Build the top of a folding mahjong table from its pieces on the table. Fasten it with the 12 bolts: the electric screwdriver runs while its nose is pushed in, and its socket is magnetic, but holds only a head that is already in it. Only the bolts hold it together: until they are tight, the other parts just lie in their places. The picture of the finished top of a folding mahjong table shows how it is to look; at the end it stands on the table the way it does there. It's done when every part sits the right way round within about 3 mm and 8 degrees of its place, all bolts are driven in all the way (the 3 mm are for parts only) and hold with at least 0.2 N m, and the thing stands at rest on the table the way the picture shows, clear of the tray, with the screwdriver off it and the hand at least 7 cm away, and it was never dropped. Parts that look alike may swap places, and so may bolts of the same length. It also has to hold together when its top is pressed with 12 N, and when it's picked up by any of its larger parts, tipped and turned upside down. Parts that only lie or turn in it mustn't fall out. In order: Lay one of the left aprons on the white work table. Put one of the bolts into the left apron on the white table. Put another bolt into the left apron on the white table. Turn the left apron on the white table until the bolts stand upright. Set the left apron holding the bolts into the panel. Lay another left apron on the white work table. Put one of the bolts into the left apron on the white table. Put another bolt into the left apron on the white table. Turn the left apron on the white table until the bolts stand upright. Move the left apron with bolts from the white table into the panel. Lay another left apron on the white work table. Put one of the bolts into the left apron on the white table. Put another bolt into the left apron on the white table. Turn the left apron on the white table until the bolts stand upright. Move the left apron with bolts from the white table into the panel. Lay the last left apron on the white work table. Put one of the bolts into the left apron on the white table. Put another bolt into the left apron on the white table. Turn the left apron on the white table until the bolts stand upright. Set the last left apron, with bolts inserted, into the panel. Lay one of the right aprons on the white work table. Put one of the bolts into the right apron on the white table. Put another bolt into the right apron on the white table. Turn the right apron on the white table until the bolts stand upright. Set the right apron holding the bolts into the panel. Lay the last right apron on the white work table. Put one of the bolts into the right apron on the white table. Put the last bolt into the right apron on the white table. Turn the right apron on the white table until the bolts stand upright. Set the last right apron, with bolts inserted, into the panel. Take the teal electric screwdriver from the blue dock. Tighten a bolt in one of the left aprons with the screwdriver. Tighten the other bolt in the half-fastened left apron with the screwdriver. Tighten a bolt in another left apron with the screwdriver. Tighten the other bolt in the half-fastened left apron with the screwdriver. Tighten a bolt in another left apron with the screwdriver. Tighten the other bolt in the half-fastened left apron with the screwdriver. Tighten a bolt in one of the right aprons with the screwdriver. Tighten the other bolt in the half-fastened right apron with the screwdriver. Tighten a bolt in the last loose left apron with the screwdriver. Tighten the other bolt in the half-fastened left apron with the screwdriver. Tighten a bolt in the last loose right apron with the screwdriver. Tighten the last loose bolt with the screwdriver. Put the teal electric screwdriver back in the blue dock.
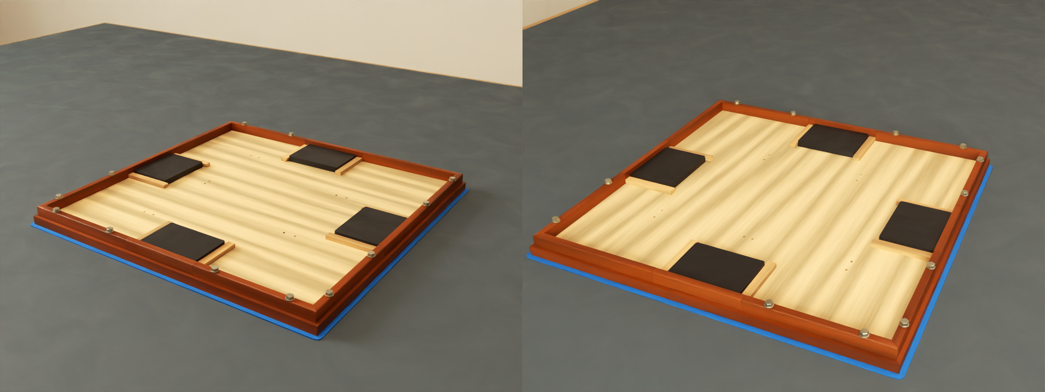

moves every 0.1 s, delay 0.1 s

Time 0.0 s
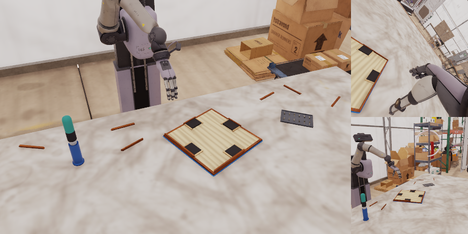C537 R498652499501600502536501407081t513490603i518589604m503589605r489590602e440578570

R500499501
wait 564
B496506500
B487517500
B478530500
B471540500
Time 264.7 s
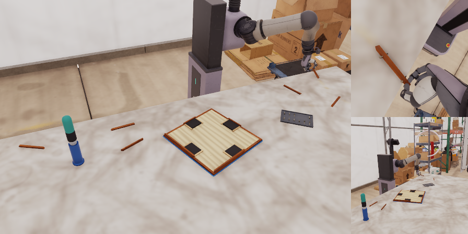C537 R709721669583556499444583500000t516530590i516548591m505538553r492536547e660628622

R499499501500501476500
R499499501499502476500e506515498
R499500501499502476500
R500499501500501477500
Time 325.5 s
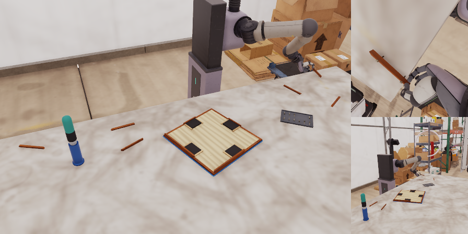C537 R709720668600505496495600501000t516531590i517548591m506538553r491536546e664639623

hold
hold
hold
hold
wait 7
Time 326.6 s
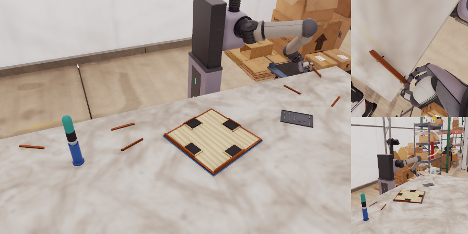C537 R709720668600505496495600501000t516531590i517548591m506538553r491536546e664639623

hold
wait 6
Rt500509495
hold
hold
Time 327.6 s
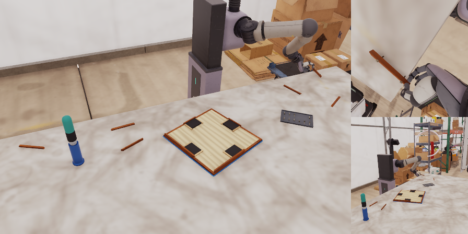C537 R709720668600505496495600501000t516531590i517548591m506538553r491536546e664639623

hold
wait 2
R499499500500501499500
R499499500500501497500
R499500501499503495500i500491496
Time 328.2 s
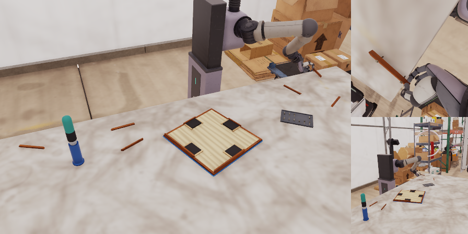C537 R709720668600504495496600501000t516531590i517548591m506538553r491536546e664639623

R499500501499504493500
R499501502499505492500
R499500504499505492500
R498501504499505492500t501510494
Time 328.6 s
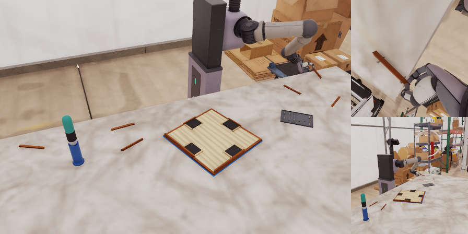C537 R709720668599495490505600500000t516531591i515548591m506538553r491536546e666642628

R498501503499505492500
R498501502500503494500
R499502502500502496500e503503510
R499502501
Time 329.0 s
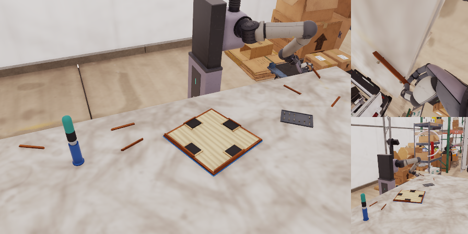C537 R709720669598487485513599499000t516531591i515548591m506538553r491536546e668645632

R499503501e502497510
hold
R500501500
R500501500
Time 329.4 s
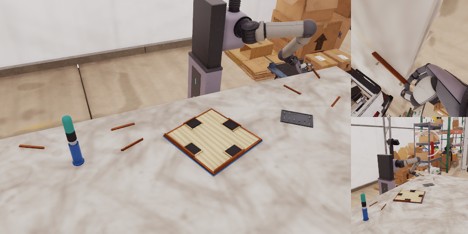C537 R709721669598487485513599499000t515531591i515548591m506538553r491536546e668644635

hold
R499500501
hold
hold
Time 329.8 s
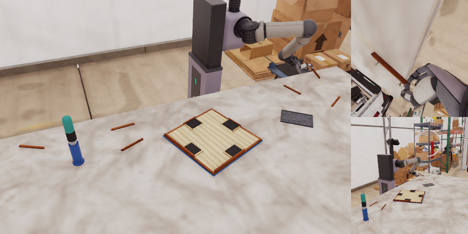C537 R709721669598487485513599499000t515531591i515548591m506538553r491536546e668644635

hold
hold
hold
hold
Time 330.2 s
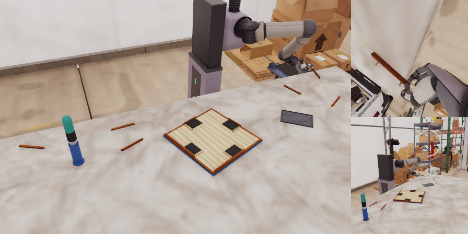C537 R709721669598487485513599499000t515531591i515548591m506538553r491536546e668644635

hold
hold
hold
hold
hold
Rt501510494
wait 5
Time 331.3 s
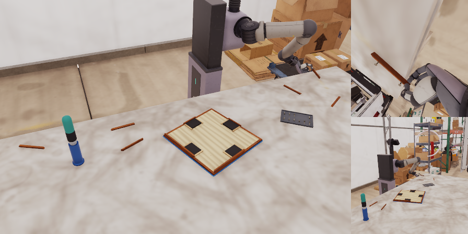C537 R709721669598487485513599499000t515531591i515548591m506538553r491536546e668644635

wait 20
Rt500510493
hold
hold
hold
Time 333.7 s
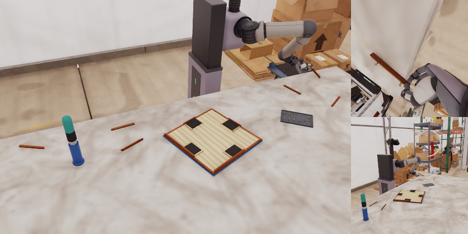C537 R709721669598487485513599499000t515531591i515548591m506538553r491536546e668644635

hold
hold
hold
hold
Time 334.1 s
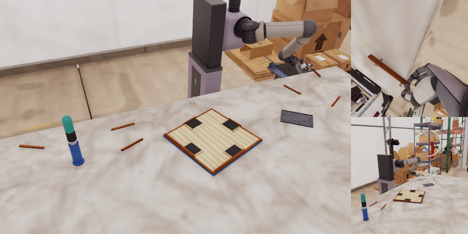C537 R709721669598487485513599499000t515531590i515548592m506538553r491536546e668644635

hold
hold
hold
hold
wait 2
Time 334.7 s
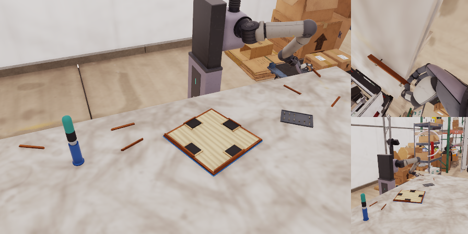C537 R709721669598487485513599499000t515531590i515548592m506538553r491536546e668644635

hold
hold
hold
hold
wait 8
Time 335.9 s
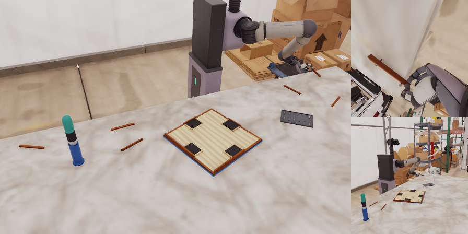C537 R709721669598487485513599499000t515531590i515548592m506538553r491536546e668644635

hold
hold
hold
R499499501501500500500
R499499501503500500500
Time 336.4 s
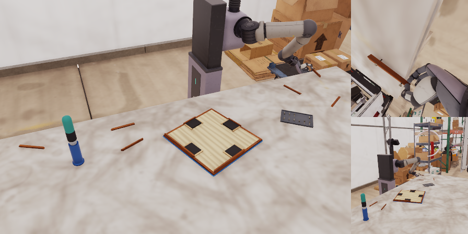C537 R709721669598487485513599499000t515531590i515548592m506538553r491536546e668644635

R499499501504500499500e500496501
R500499500505500498500e500495503
R500499501506500498500e500494505
R500499500506500499500t501510494
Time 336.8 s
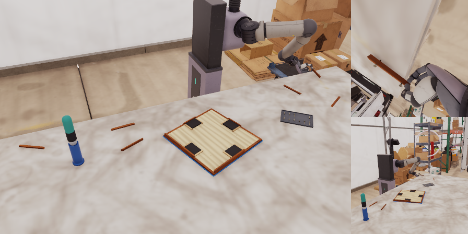C537 R709721669598486484515599505000t514531590i515548592m506538553r491536546e668643636

R499498501505500499500
R499499500503500499500e500498501
R499499501502500499500
hold
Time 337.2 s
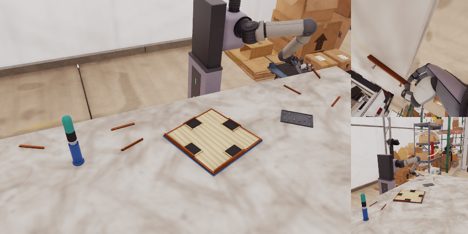C537 R709721669598486483516598510000t514531590i515548592m506538553r491536546e668642636

hold
hold
hold
hold
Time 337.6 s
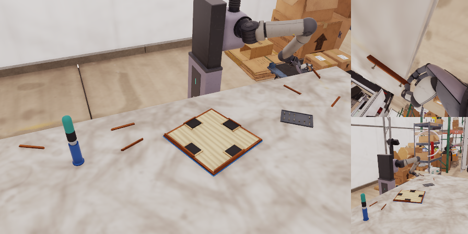C537 R709721669598486483516598510000t514531590i515548592m506538553r491536546e668642636

hold
hold
hold
hold
hold
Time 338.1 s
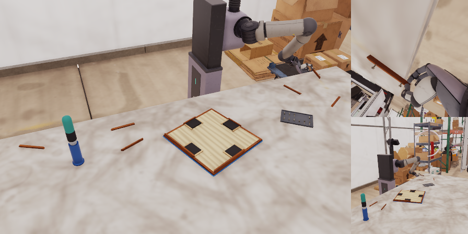C537 R709721669598486483516598510000t514531590i515548592m506538553r491536546e668642636

hold
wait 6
Ri502492495
Rt502509494
Rt501504498i501496498
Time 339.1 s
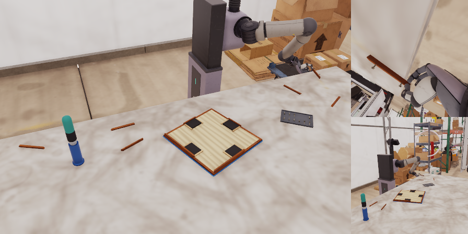C537 R709721669598486483516598510000t514531590i516548592m506538553r491536546e668642636

Rt499500500i499500500
Rt500498500i499502500
Rt500497500i499503500
hold
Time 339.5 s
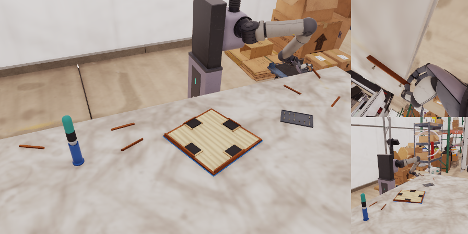C537 R709721669598486483516598510000t514530590i516549591m506538553r491536546e668642636

Rt500499500m500499504r500499503
Rt500494500i499506500m500500505r500499504
Rm500500505r500499504
Rm500500505r501499505
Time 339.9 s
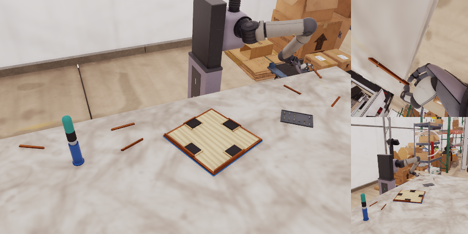C537 R709721669598486483516598510007t514526590i515553591m506537557r491535549e668642636

Ri500501500m500500504
Rm500500504r500499504
hold
hold
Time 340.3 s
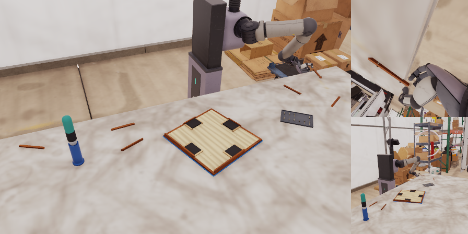C537 R709721669598486483516598510011t514523590i514556591m506537561r492534554e668642636

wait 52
R498499500
R496500501
R492500502e501498506
R486502503e502496514
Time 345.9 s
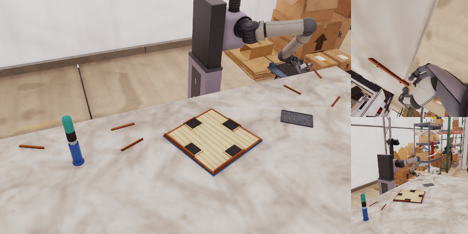C537 R708721669598486483516598510011t514523590i515556591m506537562r491534555e668642636

R482500504500500503500e501491516
R484496503500502510500
R488490502500504519500
R494484501499506530500
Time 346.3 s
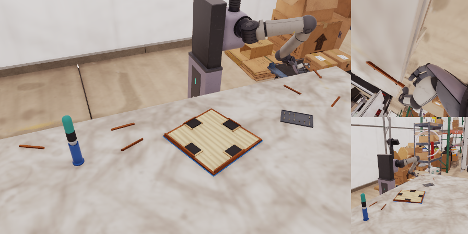C537 R704721670598490483512599510011t514523590i515556591m506537562r491534555e668640640

R498480501500507537500e480458476
R502478502502507541500
R505478502506505542500e480474473
R509480502510503542500
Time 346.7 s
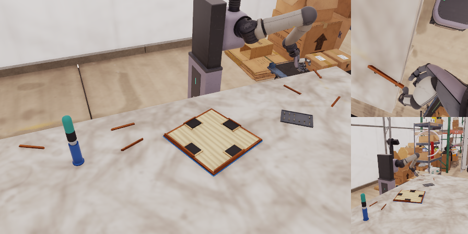C537 R702717669591534474468594510011t514523590i515556591m506537562r491534555e661624631

R513482501512501542500e493508470
R515484500514501542500
R515487497513498542500
R513493492511494540500
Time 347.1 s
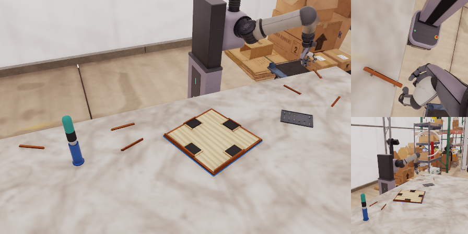C537 R705713670567571479431570520011t514523590i515556591m506537562r491534555e659626624

R511500487509487538500
R510507482506481534500
R508512479505477530500
R507513480503478525500
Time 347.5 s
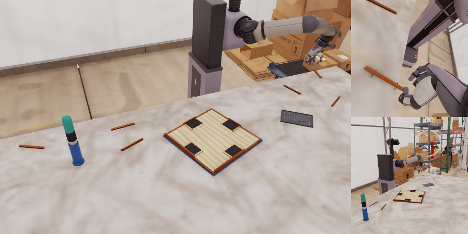C537 R709713665524597495404524512011t514523590i515556591m506537562r491534555e666639629

R505512483502482520500
R503508488501487514500
R501505493501492509500
hold
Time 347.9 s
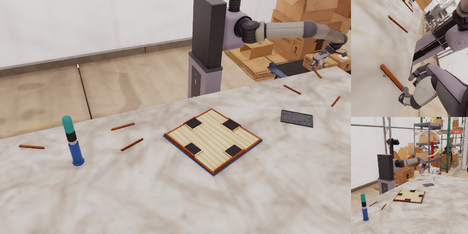C537 R710717660503600501400503493011t514523590i515556591m506537562r491534555e669647636

hold
hold
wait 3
R499499500
hold
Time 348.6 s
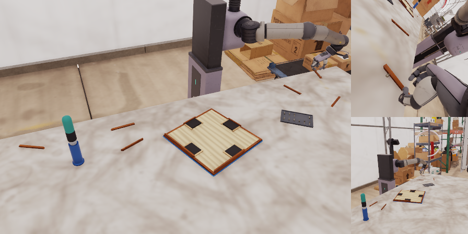C537 R710718659499600501401499489011t514523590i515556591m506537562r491534555e669649638

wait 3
R500502498500501500500
R501506495500504500500
R501511494500505500500
R501513496
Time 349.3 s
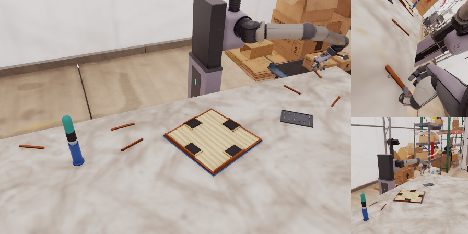C537 R710719658499600501400499492011t514523590i515556591m506537562r491534555e670650638

R500512498500502500500
R500508500
R499505500
hold
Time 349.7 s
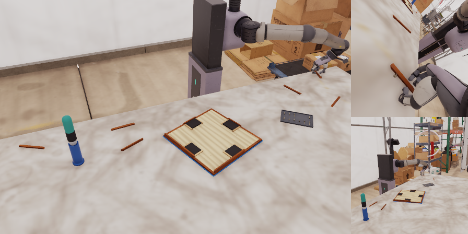C537 R711723657499600501400499495011t514523590i515556591m506537562r491534555e670653639

hold
R499500500
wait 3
Ri500501501
hold
R499501500499500499500
Rt500503500i500498501
Rt500503499i500498499m500500499
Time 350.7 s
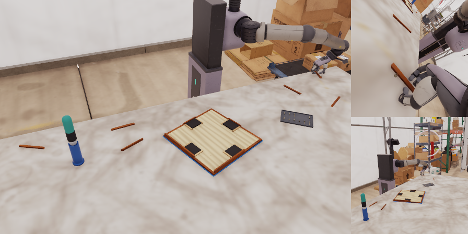C537 R711724657499600501400499495011t514523590i515555591m506537562r491534555e670653639

Rt500505498i500496498m500500497r500500498
Rt501506498i501494498
Rm500500497r500500497
Rm500500497
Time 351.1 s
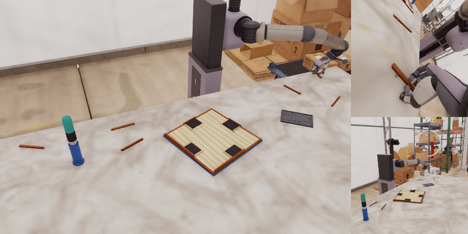C537 R711724657499600500400499495004t515528589i515551590m506537560r491534554e670653639

R499499501t500503499i500498500r500500498
R499500501t500503499i500497499m500500497r500500498
R499501501r500500498
R499502501t500501500i500498500m500500498r500501498
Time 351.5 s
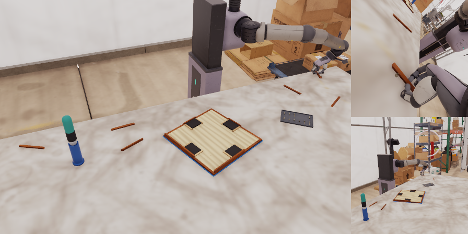C537 R711724657499600500400499495001t515530589i515550590m506537556r491534551e670653639

Rt500500501i500499501m500500498r500501498
Rm500500499
Rt500501500i500498500m500500501r501500500
Rt500504499i501496499m500500501
